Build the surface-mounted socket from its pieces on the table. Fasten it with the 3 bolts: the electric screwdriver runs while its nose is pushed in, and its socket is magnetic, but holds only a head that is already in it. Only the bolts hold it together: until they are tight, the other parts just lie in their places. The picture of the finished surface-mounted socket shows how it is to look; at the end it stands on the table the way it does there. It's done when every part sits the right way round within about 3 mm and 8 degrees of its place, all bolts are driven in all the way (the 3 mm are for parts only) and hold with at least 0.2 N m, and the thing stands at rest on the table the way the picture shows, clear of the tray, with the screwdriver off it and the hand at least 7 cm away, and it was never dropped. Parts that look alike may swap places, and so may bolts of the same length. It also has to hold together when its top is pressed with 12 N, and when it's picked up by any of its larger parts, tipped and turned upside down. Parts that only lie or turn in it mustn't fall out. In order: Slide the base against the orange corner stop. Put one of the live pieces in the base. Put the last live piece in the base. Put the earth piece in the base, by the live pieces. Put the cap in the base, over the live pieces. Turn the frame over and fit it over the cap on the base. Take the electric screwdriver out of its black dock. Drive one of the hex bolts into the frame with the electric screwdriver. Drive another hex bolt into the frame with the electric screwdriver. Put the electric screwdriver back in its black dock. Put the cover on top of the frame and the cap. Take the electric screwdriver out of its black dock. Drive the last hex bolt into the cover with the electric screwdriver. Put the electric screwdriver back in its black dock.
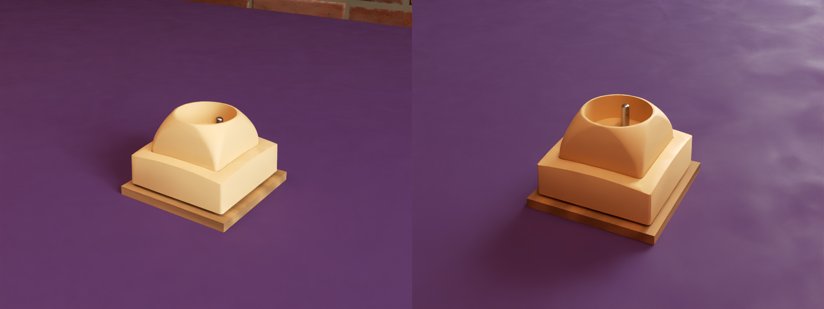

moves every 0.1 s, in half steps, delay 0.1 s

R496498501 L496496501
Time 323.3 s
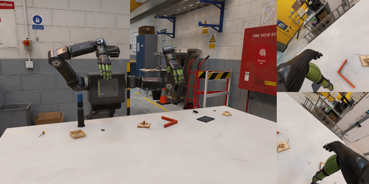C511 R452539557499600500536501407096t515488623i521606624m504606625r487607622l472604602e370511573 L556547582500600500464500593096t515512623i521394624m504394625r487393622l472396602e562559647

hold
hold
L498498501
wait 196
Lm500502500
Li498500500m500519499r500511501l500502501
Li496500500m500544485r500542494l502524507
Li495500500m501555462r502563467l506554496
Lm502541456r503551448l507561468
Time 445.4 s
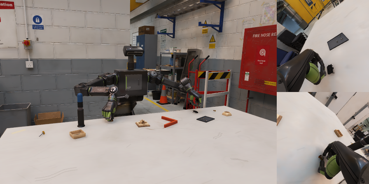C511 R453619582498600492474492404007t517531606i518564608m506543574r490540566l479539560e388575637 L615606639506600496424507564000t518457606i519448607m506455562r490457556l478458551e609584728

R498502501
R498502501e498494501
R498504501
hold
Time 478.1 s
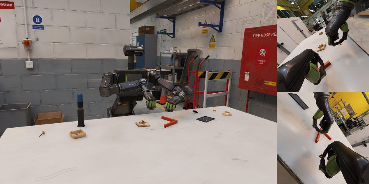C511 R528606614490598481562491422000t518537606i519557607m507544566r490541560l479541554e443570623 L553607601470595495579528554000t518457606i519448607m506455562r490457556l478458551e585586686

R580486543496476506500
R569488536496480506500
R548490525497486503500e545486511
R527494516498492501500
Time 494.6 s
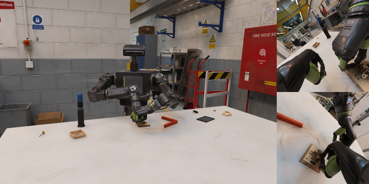C511 R502614566497600492527493404000t518538606i519557608m507544566r490541560l479540554e421578608 L497607541471595509595528511000t518457606i519448607m506455562r490457556l478458551e563586602

hold
R498502501
R498502501
R498502501499500498500
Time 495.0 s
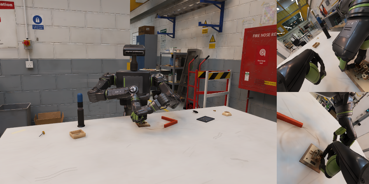C511 R502615566497600492527493404000t518538606i519557608m507544566r490541560l479541554e421578608 L497607541471595509595528511000t518457606i519448607m506455562r490457556l478458551e563586602

R499502503
R499502503
hold
hold
hold
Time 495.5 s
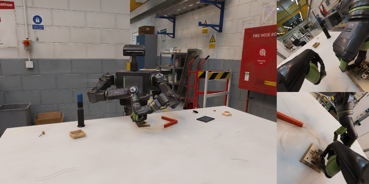C511 R502616566497600492527493404000t518538606i519557608m507544566r490541560l479541554e421579609 L497607541471595509595528511000t518457606i519448607m506455562r490457556l478458551e563586602

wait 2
Rt500501499i500499499
Rt500499500i500501500
Rt500497500i500503500
Rt500495501i499504500
Rt500496501
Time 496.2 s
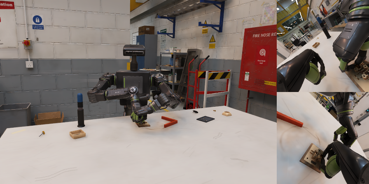C511 R502616566497600492527493404000t518536606i518559608m507544566r490541560l479540554e421579609 L497607541471595509595528511000t518457606i519448607m506455562r490457556l478458551e563586602

hold
Rt500499500i500501500m500499504r500500502l500500502
Rm500500506r500500503
Rm499500506r500500503
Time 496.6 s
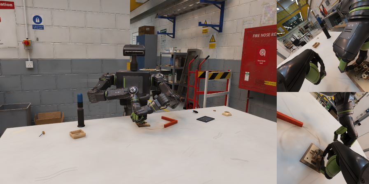C511 R502616566497600492527493404004t518533607i518561608m507543568r490541561l479540555e421579609 L497607541471595509595528511000t518457606i519448607m506455562r490457556l478458551e563586602

Rm499500504l500500502
Rr500500502
Rr500500502l500500502
Rr500500502
hold
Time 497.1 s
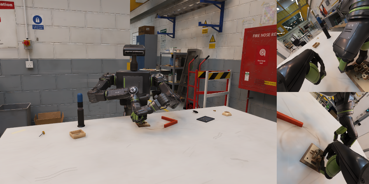C511 R502616566497600492527493404005t518532607i518562608m506543573r490541565l478540559e421579609 L497607541471595509595528511000t518457606i519448607m506455562r490457556l478458551e563586602

Rr500499501l500499501
hold
Rr500499501
Rl500499501
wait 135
R499494503 L503498503500498500500t504479484i505520485m500500501
R499488503 L514498503502492499500t502487491i502512492m500502503r500502504l500500502
R500476504e499484496 L529500504502484499500t500501498i500499499m500500506r500504505l501503505
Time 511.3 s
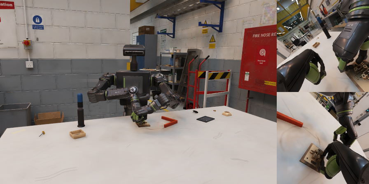C511 R502615566497600492527493404005t518532607i518562608m506543574r490540566l478539560e421578609 L499607541471595509595528514000t518458606i519448607m506456564r490457557l478458551e565586603

R500460504 L547500506504476499500t500507500i499493500m500500510r500502509l501502507
R499454503m500500501 L560500507506468500500t500508501i499492501m500500509
R498458501 L569498507506464500500i499494501m500500505l500500504
R498472501 L571500508506464498500t500505501i499495501m500500502r500500502
